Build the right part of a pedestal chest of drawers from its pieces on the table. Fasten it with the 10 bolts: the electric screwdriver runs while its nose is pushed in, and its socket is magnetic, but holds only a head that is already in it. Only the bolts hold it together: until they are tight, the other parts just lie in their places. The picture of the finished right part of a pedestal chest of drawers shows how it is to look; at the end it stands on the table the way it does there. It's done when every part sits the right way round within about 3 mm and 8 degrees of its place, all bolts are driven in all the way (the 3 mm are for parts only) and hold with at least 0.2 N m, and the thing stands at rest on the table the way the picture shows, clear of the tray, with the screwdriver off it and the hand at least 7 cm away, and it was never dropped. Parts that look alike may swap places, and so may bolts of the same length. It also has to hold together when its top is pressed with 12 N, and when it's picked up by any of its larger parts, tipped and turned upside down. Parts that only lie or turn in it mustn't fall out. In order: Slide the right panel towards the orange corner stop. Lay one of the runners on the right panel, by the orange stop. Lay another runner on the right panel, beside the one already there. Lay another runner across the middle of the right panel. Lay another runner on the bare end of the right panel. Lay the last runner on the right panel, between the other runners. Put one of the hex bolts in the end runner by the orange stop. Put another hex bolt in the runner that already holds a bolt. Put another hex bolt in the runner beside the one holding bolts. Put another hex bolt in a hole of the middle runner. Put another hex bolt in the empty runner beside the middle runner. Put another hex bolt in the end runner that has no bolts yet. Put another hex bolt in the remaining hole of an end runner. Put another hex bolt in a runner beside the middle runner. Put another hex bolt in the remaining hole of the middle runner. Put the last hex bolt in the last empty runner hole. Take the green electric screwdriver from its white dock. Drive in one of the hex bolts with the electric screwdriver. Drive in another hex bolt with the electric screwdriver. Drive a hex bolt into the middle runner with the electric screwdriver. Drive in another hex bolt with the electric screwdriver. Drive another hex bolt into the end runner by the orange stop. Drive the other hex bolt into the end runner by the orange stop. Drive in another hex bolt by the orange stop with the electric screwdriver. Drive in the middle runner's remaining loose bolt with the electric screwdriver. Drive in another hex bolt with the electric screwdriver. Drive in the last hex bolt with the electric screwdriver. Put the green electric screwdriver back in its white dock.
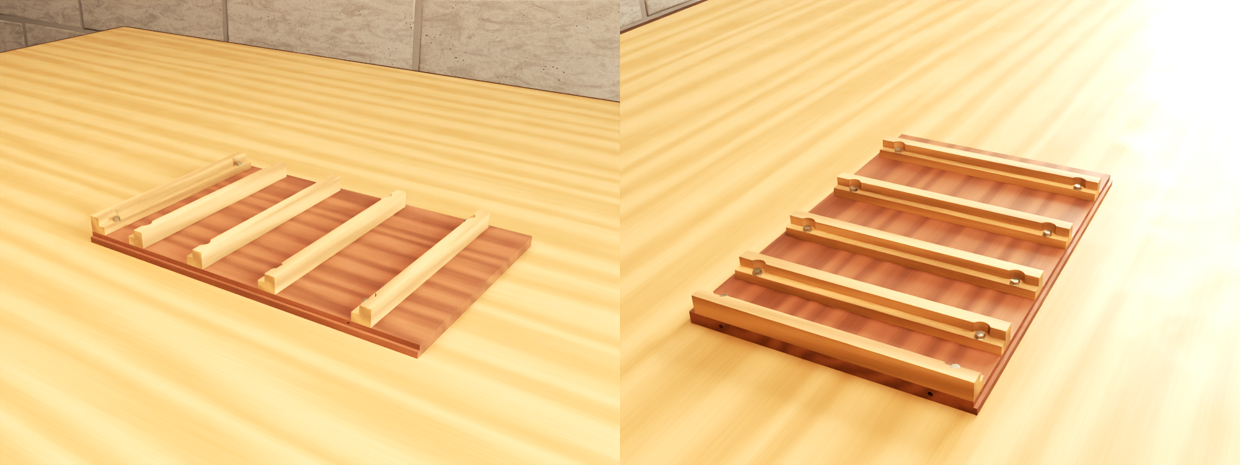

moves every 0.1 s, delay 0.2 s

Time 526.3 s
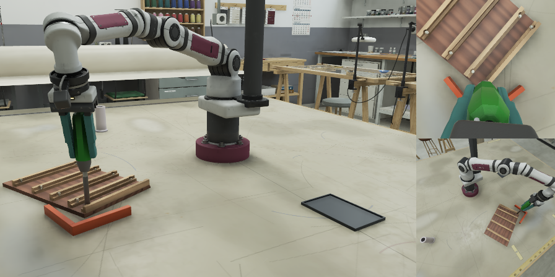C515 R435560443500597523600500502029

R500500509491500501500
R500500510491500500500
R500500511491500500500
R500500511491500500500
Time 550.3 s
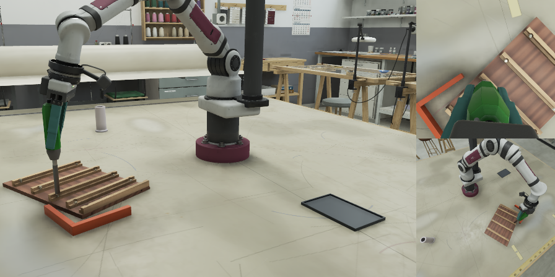C515 R415558455475597498492500600029

hold
hold
R500500500
R500501500
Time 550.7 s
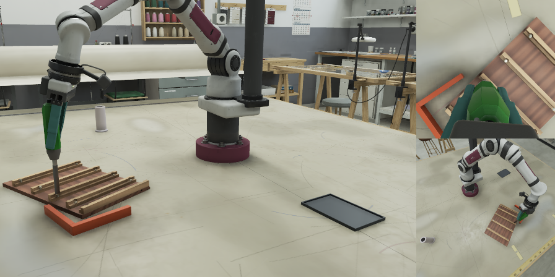C515 R415558455475597498492500600029

R499502500
R499503500
R499505500
R499506500
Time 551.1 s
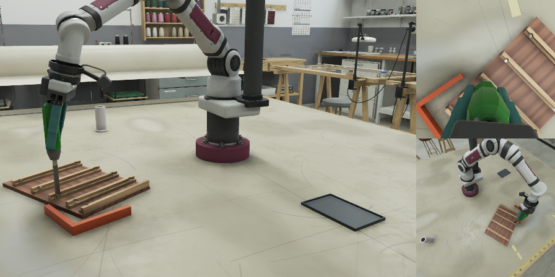C515 R415558455475597498492499600029

R499506500
hold
hold
hold
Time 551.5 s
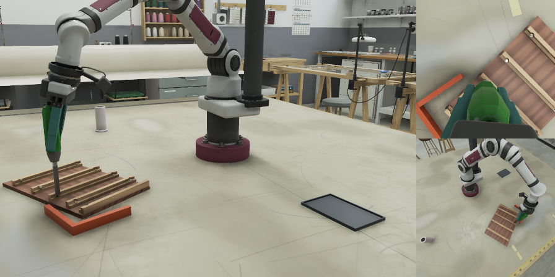C515 R415559455475597498492499600029

R500503500
hold
R499504500
hold
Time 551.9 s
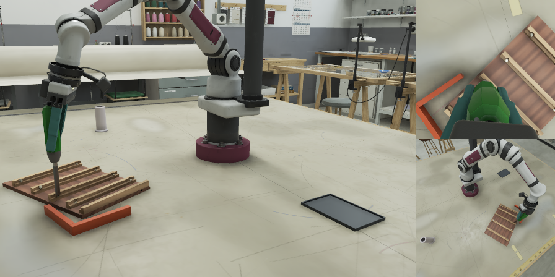C515 R415559455475597498492500600029

R499504501
hold
hold
hold
